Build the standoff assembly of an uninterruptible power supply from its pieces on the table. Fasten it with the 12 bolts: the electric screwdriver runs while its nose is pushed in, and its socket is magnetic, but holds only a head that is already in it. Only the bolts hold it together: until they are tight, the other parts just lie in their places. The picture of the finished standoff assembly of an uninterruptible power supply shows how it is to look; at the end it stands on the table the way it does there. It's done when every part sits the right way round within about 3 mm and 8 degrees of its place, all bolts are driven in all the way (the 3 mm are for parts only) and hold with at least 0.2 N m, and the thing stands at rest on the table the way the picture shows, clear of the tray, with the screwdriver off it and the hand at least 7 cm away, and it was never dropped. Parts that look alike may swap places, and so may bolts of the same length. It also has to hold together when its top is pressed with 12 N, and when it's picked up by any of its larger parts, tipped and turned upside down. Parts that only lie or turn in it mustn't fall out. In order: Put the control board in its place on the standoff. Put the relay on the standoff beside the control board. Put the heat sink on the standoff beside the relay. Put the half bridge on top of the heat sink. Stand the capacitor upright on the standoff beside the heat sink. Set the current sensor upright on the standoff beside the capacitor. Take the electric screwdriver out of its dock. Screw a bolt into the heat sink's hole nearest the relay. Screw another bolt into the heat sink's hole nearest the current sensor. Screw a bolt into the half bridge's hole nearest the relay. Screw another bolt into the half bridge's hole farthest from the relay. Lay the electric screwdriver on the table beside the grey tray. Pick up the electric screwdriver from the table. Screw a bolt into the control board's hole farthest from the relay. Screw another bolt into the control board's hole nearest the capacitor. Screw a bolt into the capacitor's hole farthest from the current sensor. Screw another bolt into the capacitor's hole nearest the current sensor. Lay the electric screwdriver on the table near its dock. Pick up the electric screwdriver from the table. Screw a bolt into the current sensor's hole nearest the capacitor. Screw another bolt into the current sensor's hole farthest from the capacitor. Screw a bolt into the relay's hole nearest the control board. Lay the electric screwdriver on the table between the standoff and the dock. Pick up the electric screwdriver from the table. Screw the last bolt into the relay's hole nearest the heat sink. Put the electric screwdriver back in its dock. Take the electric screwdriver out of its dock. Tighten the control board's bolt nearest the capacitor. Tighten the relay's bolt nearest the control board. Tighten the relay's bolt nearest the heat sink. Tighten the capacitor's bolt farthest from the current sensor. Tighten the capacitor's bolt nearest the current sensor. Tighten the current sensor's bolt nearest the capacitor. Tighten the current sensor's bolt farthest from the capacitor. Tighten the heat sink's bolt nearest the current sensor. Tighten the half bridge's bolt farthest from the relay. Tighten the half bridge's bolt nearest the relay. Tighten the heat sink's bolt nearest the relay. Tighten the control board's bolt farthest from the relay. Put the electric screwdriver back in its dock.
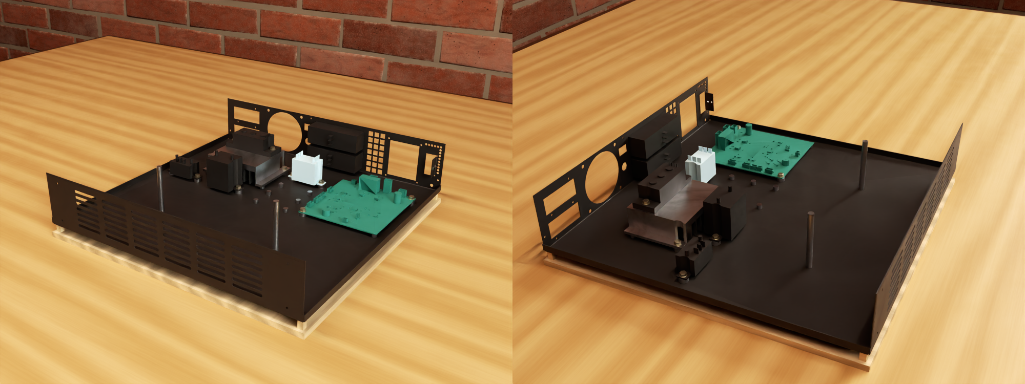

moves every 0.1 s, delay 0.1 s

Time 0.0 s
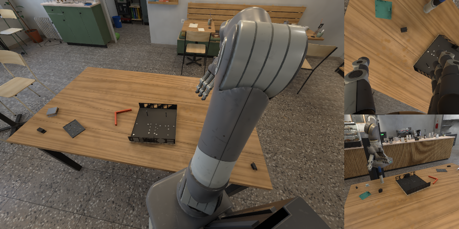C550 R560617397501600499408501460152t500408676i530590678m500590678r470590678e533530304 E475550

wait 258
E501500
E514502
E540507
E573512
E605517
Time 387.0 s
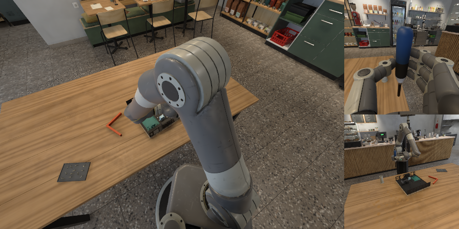C556 R528625355596506527527502404025t500476675i530525677m500525677r470524678e510541299 E512556

R498500499500499500500 B500500584
R499500499 B500500584
R499499499 B500500584
R500499500 B500500583
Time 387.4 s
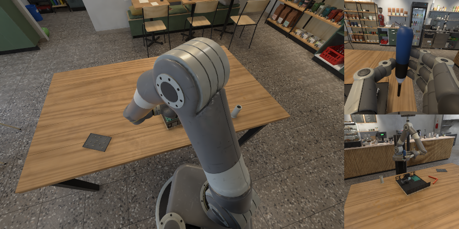C556 R527625354596506529528502404025t500476675i530525677m500525677r470524678e510541299 E512556

B500500582
R502499500 B500500580
R503499500 B500500578
R504499500500501500500 B500500575
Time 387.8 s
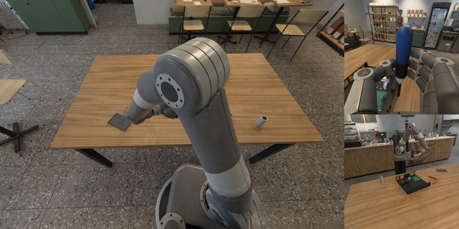C556 R527625354596506529528502404025t500476675i530525677m500525677r470524678e509541298 E512556

R505500500 B500500572
R506500501500501500500 B500500567
R507499501500502500500 B500500563
R507499501500502500500 B500500560
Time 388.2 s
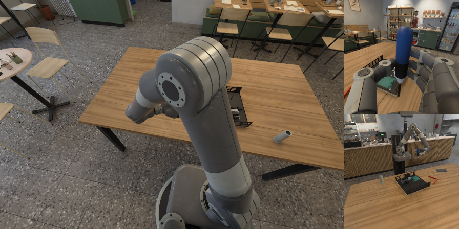C556 R529625355596506527527502404025t500476675i530525677m500525677r470524678e510541299 E512556

R507499501500502500500 B500500555
R508499500500502500500 B500500549
R509499500500502500500 B500500544
R509500501500502500500 B500500539
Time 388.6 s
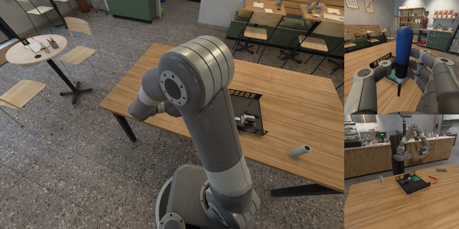C556 R532625355597506524524502403025t500476675i530525677m500525677r470524678e511541300 E512556

R510500501500502500500 B500500533
R510499501500503500500 B500500527
R511499500500503500500 B500500520
R511500500500503500500 B500500514
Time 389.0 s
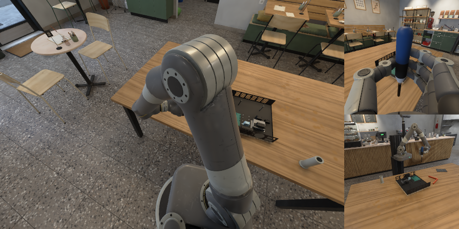C556 R536625355598506520520502402025t500476675i530525677m500525677r470524678e512541300 E512556

R512500500500503500500 B500500508
R511499500500503500500
R510499500
R507499500500501501500
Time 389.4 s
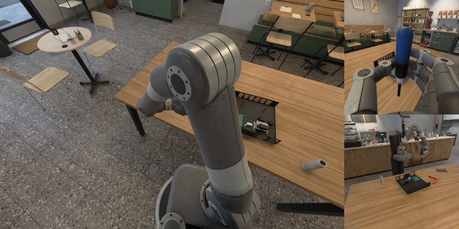C556 R541625355599506516516502401025t500476675i530525677m500525677r470524678e513540301 E512556

R504499500500501501500
hold
hold
hold
hold
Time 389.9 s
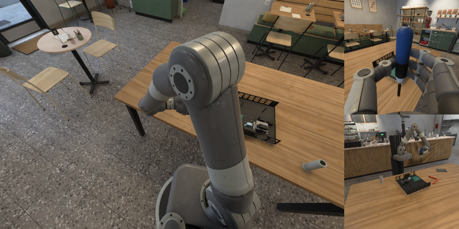C556 R543625355599507515515502401025t500476675i530525677m500525677r470524678e514540301 E512556

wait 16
Ri500488497
hold
hold
hold
Rr500486495
hold
hold
hold
hold
hold
hold
hold
hold
hold
hold
hold
hold
hold
hold
R500500501501500501500
R499500502503500504500
R497501504507501508500
